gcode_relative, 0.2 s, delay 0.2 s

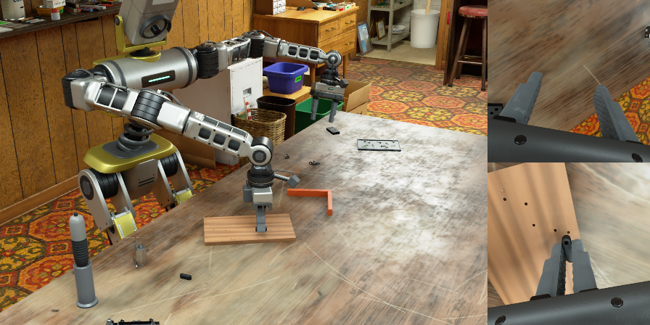R 561 -23 43, -1 0 -100, 79 -62 -1, 9. L 200 626 96, 5 -30 -95, -47 -85 24, 59. Base. Camera 1665 -1073 853, -69 62 -38, 68 74 -2

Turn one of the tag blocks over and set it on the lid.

T1 G91 G1 X-0.2 Y0.0 Z-0.4 A0.0 B0.0 C0.0 S6.2
T2 G91 G1 X-15.6 Y36.6 Z-9.6 A5.2 B0.9 C1.2 S58.8
